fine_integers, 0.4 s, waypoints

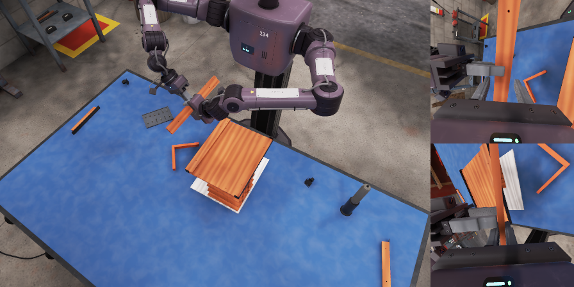R 443 -118 296, -5 65 -76, -17 -75 -64, 11. L 472 -101 297, -17 -75 -64, -5 65 -76, 53. Base. Camera 1051 432 1186, -46 -33 -83, -55 84 -4
44294,-11845,29602,-24279,1801,1425,1146,47232,-10137,29651,-381,-26936,12449,5283,0,0,0

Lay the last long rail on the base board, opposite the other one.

44264,-11830,29631,-24279,1801,1429,0,47186,-10401,29419,-375,-26943,12461,1283,-4,20,1
